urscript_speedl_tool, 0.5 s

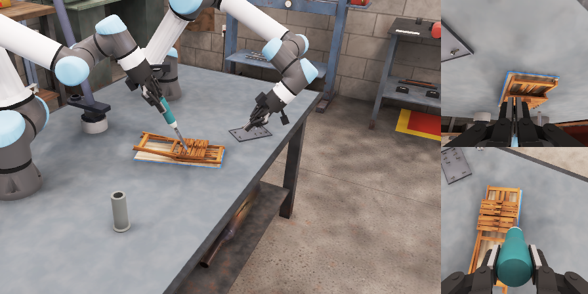R -173 541 1186, 48 88 5, -1 6 -100, 34. L 124 664 1288, -66 75 -5, 8 0 -100, 2. Camera 772, 2 51 86, 100 -3 0

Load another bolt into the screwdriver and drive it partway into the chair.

speedl(in_tool([0.009, -0.006, -0.032, 0.01, 0.00, 0.02]), a=5) # right
rq_move(255) # right
speedl(in_tool([0.000, 0.000, 0.000, 0.00, 0.00, 0.00]), a=5) # left
rq_move(255) # left
